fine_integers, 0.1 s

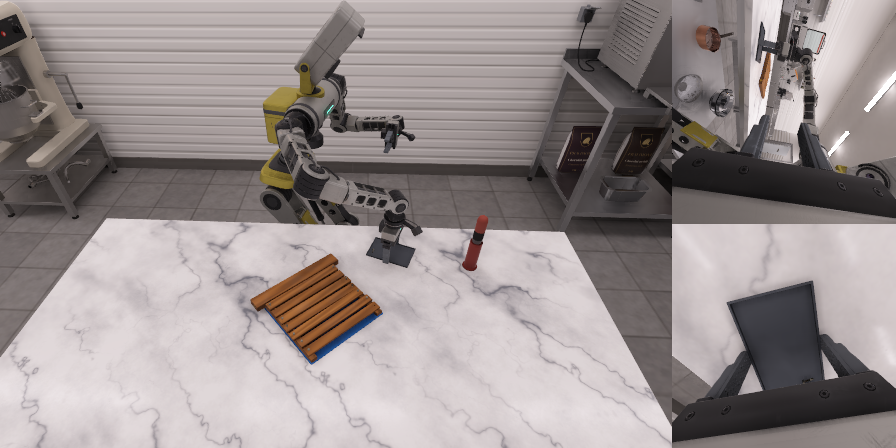R 441 -329 13, 0 0 -100, -11 -99 0, 96. L 310 142 140, 0 -100 1, 0 1 100, 40. Base. Camera 585 -1324 987, -25 72 -65, 95 31 -1
44093,-32858,1319,-31335,1773,39,9581,30956,14194,13967,15617,-30,5,4030,0,0,0

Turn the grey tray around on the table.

44018,-32925,1620,-31336,1768,32,8573,30942,14185,13975,15618,-31,7,4030,0,0,-5
